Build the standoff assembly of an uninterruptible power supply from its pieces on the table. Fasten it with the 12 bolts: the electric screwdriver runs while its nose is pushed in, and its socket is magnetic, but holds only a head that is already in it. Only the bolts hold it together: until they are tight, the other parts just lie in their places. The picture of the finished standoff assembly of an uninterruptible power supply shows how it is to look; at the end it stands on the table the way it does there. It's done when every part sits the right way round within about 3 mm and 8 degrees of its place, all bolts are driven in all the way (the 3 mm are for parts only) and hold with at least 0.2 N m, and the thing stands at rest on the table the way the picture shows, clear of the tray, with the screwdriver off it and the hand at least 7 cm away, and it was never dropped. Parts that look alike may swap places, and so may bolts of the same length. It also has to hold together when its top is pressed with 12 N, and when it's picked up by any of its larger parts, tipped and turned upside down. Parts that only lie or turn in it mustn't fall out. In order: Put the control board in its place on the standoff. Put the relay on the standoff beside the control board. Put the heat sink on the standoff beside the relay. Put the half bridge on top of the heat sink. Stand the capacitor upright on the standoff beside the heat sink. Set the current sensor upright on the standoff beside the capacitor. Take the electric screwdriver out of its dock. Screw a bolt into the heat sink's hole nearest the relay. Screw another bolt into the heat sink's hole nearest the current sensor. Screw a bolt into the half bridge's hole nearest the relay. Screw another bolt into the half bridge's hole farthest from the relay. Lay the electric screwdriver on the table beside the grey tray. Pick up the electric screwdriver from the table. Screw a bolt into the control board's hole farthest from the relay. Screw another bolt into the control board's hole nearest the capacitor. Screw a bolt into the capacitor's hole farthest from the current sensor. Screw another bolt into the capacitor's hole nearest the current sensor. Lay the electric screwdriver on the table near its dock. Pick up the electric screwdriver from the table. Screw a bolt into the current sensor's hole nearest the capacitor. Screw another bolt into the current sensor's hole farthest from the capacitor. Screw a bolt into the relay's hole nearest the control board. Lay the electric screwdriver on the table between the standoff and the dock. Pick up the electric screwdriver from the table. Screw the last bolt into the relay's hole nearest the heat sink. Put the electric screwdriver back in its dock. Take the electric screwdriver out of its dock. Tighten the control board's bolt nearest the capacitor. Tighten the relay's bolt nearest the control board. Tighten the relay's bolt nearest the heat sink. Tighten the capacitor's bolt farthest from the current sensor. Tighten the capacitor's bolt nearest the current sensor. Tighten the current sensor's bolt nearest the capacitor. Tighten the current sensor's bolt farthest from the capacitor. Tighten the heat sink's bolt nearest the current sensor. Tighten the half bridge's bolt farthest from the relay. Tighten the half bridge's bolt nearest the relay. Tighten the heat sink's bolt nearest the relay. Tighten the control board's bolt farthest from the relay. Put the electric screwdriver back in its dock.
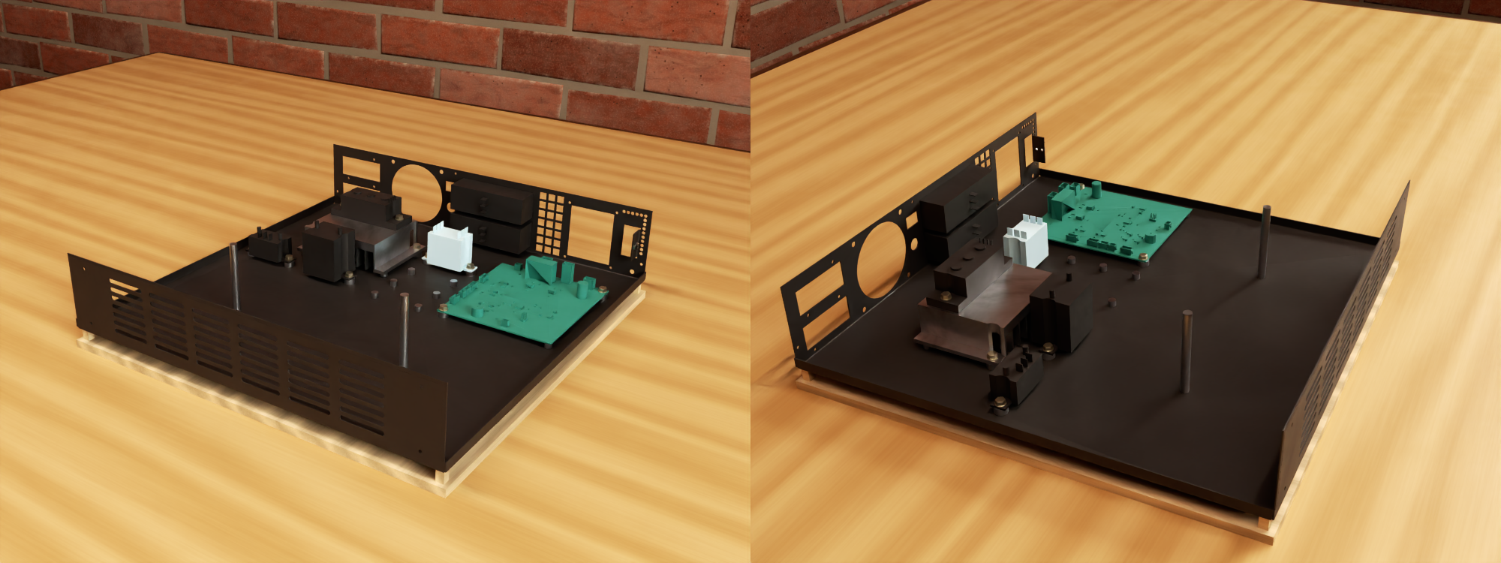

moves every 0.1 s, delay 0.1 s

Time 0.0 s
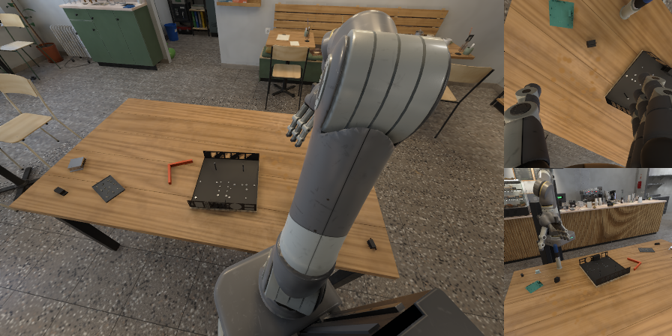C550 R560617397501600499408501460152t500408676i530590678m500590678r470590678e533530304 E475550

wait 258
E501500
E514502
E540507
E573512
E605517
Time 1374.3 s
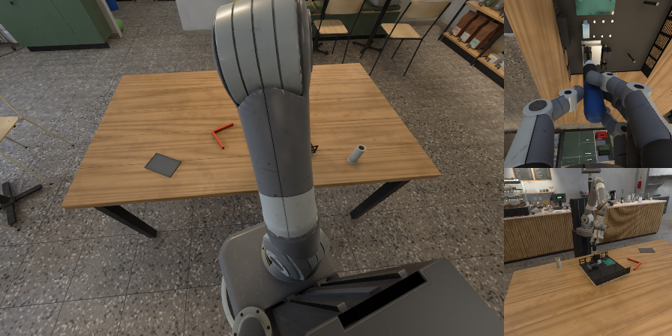C557 R545638408531594513488490599025t500483675i530505673m500531680r470506674e504532312 E478557

hold
R500503500
hold
hold
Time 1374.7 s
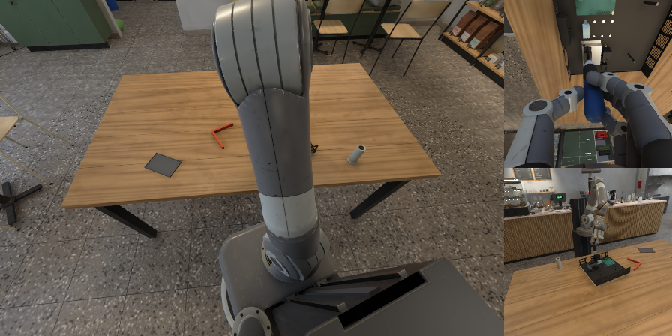C557 R545638408531594513488490599025t500483675i530505673m500531680r470506674e504532312 E478557

hold
R499503500
hold
R500503500
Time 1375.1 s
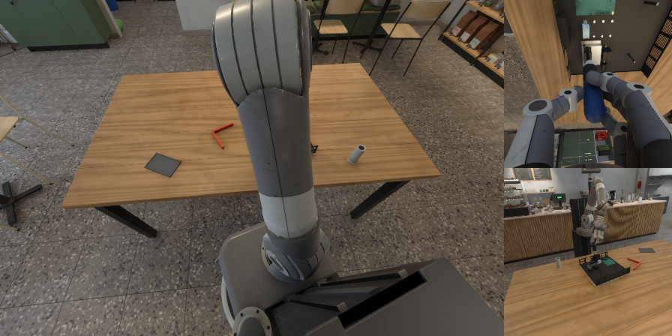C557 R545638408531594513488490599025t500483675i530505673m500531680r470506674e504532312 E478557

hold
hold
R500503500500500500500
hold
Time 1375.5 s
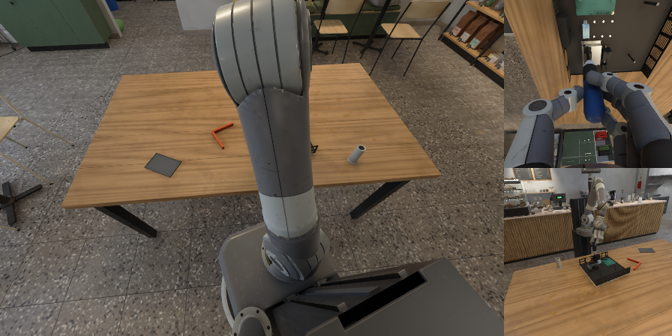C557 R545638408531594513488490599025t500483675i530505673m500531680r470506674e504532312 E478557

hold
hold
hold
hold
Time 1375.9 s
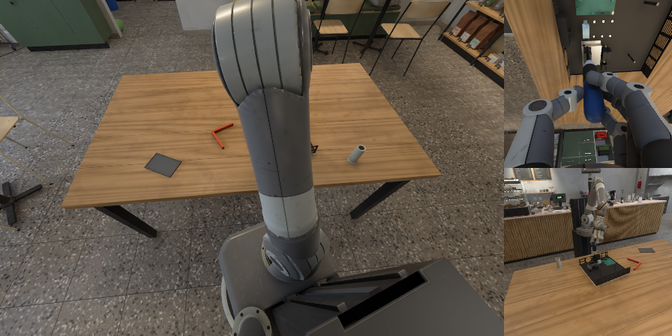C557 R545638408531594513488490599025t500483675i530505673m500531680r470506674e504532312 E478557

hold
R499503500
hold
hold
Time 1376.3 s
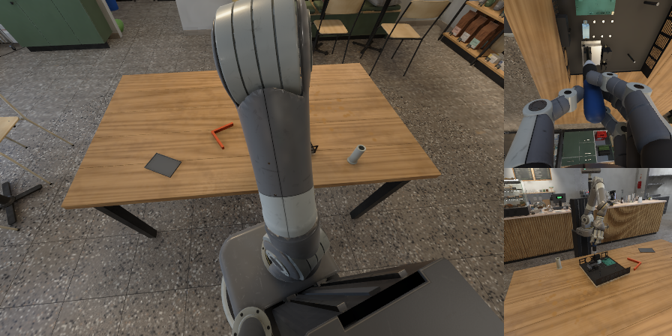C557 R545638408531594513488490599025t500483675i530505673m500531680r470506674e504532312 E478557

R500503501
hold
R500503500
hold
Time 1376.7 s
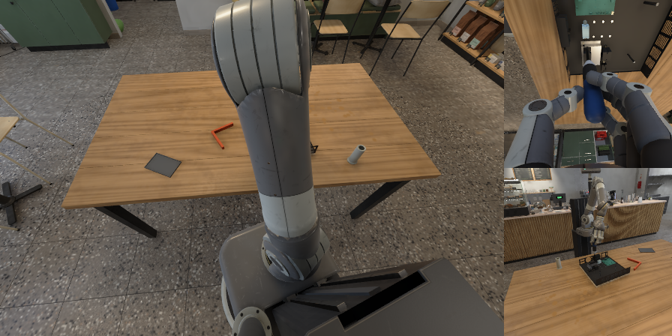C557 R545639408531594513488490599025t500483675i530505673m500531680r470506674e504532313 E478557

hold
Rm500466488
hold
hold
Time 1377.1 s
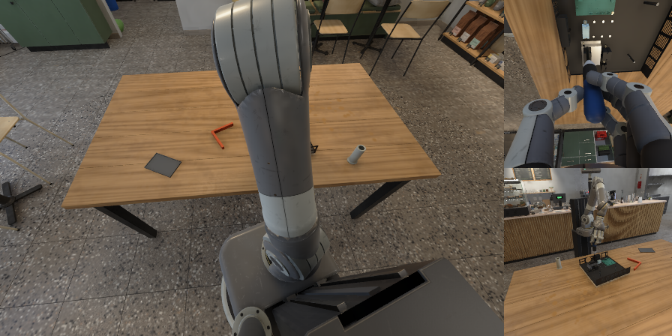C557 R545639408531594513488490599025t500483675i530505673m500531680r470506674e504532312 E478557

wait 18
R500502500
R500501500
R499498500
R499494500
R499488500
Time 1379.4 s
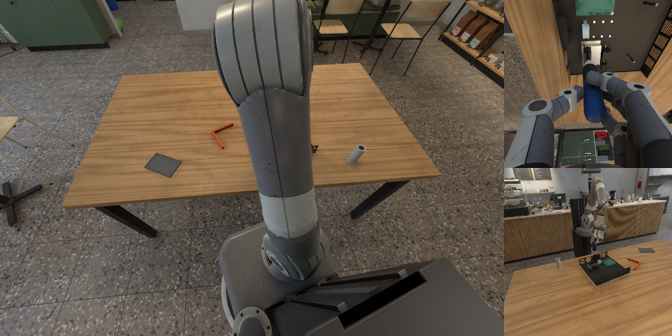C557 R545638408531594513488490599025t500482675i530505673m500531680r470506674e504532312 E478557

R498478500
R496470498500499500500
R495469497500498500500
R494473496499497500500
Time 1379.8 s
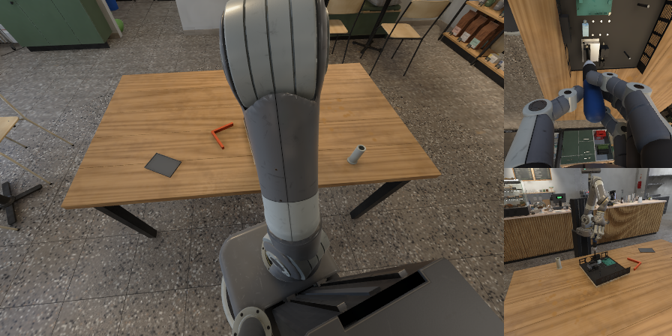C557 R544628408531594513487490599025t500482676i530505673m500531680r470506674e507530308 E478557

R495482495499497499500
R495497496500497499500
R496511497500498499500
R498519498
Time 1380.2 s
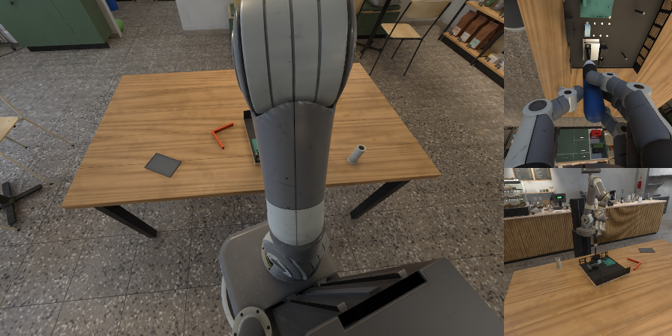C557 R542623406531594514482491598025t500482676i530505673m500531680r470506674e510528303 E478557

R500521499
R501515500
R500508499
hold
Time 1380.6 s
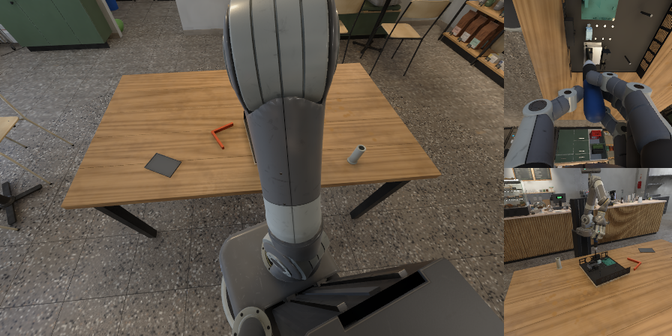C557 R542631405531594514482491598025t500482676i530505673m500531680r470506674e507529306 E478557

hold
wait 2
R500499500
hold
hold
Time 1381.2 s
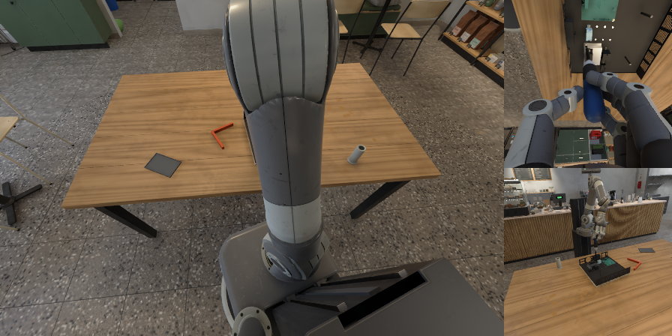C557 R541632405531594514482491598025t500482676i530505673m500531680r470506674e508529305 E478557

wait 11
Rt500519492
hold
hold
hold
hold
R500501499
R500505499
R500509499
R500513499
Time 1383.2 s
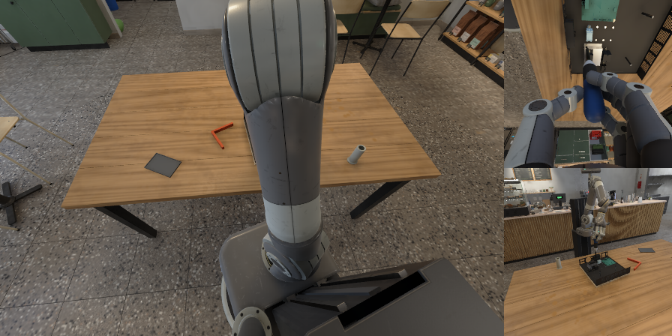C557 R542633405531594514482491598025t500482676i530505673m500531680r470506674e507529306 E478557

R499514499
R500514499
R501511499e494504505
R502508500
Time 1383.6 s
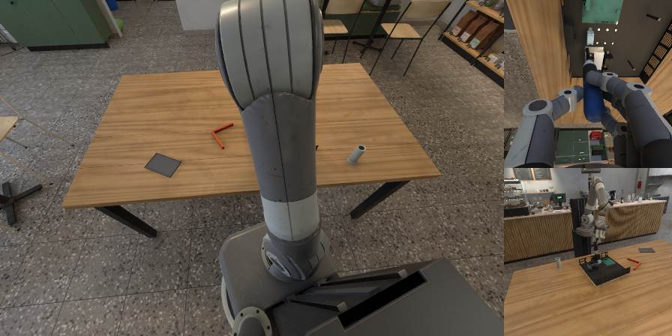C557 R542640405531594514482492598025t500482676i530505673m500531680r470506674e505531308 E478557

R502505501
R503504501
R502503500
R500501500500499500500
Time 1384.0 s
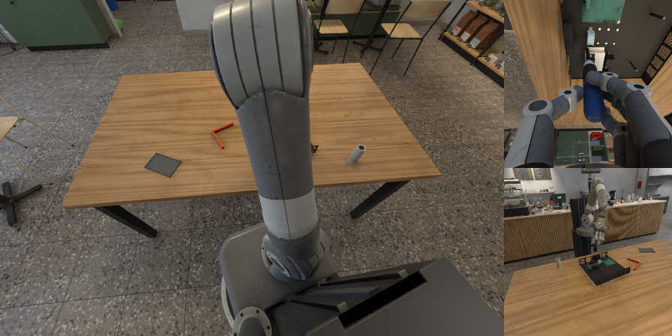C557 R543643405531594514482491598025t500482676i530505673m500531680r470506674e504532310 E478557

R499500500
R500500500
hold
R500499500
